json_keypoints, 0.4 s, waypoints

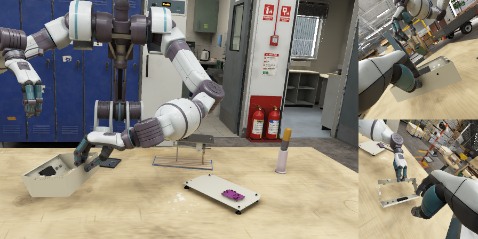R 598 -303 273, 0 0 -100, 87 50 0, 47, tips 21 24 153, 30 91 155, 6 92 154. L 684 -118 105, -9 -50 -86, 16 85 -51, 0, tips 20 -47 153, 29 -66 155, 5 -67 156. Base. Camera 1734 -21 532, -95 19 -24, 18 98 6
{"right": {"points": [598.0, -303.5, 393.3, 569.3, -319.8, 273.2, 627.1, -286.6, 273.4], "thumb": [21.3, 24.2, 153.4], "index": [29.6, 90.9, 154.6], "middle": [6.0, 91.7, 154.2]}, "left": {"points": [695.4, -58.8, 209.0, 686.0, -110.0, 100.4, 682.8, -126.9, 110.5], "thumb": [19.8, -47.1, 153.3], "index": [29.0, -65.6, 155.3], "middle": [5.1, -66.8, 156.0]}, "base": [0.0, 0.0, 0.000]}

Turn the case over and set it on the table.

{"right": {"points": [597.7, -303.4, 393.6, 569.1, -319.6, 273.4, 626.7, -286.6, 273.7], "thumb": [21.1, 24.1, 152.8], "index": [29.6, 90.4, 154.8]}, "left": {"points": [695.9, -56.6, 186.4, 686.2, -109.3, 78.6, 683.1, -126.2, 88.9], "thumb": [25.6, -67.1, 146.4], "index": [29.0, -50.2, 148.8], "middle": [6.2, -56.2, 150.2]}}
